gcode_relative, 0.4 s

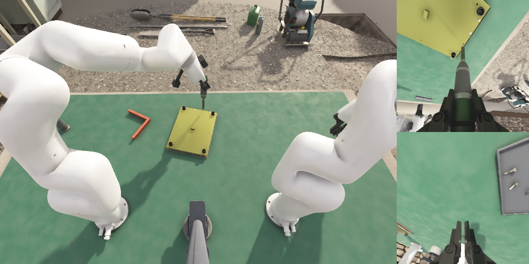R 364 -608 101, -16 38 -91, -58 -78 -23, 5. L 542 -35 214, 13 -44 -89, 96 30 0, 29. Camera -90 -1 795, 55 -1 -84, -2 -100 0

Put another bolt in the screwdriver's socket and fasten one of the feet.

T1 G91 G1 X-8.4 Y-67.9 Z-17.9 A-7.8 B7.4 C-11.9 S7.6
T2 G91 G1 X0.0 Y0.0 Z0.0 A0.0 B0.0 C0.0 S0.3
